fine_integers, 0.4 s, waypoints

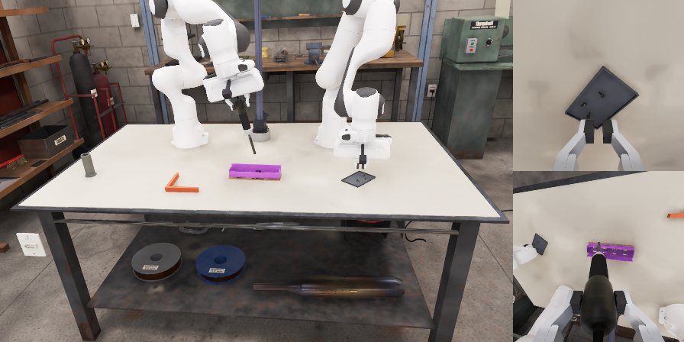R 509 0 322, 0 23 -97, -7 -97 -23, 35. L 461 435 68, -1 0 -100, -8 -100 0, 10. Camera 1770 240 674, -89 -14 -43, -13 99 -5
50902,7,32214,-29041,977,98,3526,46079,43459,6829,31371,-1284,-98,951

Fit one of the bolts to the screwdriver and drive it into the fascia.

50905,-5,32307,-29026,977,106,35,46978,43452,5470,30784,6146,-105,975
